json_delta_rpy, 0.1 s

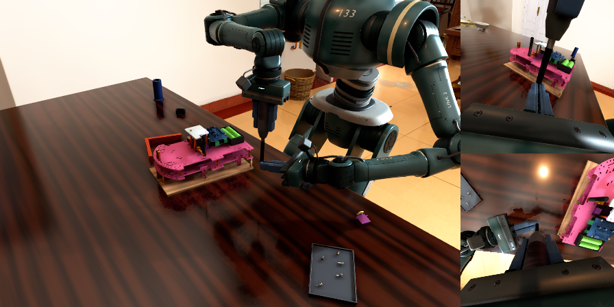R 437 78 219, 0 0 -100, 34 -94 0, 31. L 435 90 97, 33 -92 -22, -94 -34 0, 2. Base. Camera 1031 685 634, -53 -67 -51, -78 62 0

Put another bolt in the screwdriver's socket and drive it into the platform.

{"right": {"position": {"x": -1.0, "y": 0.5, "z": -0.4}, "grip": 0.00}, "left": {"grip": 0.00}}
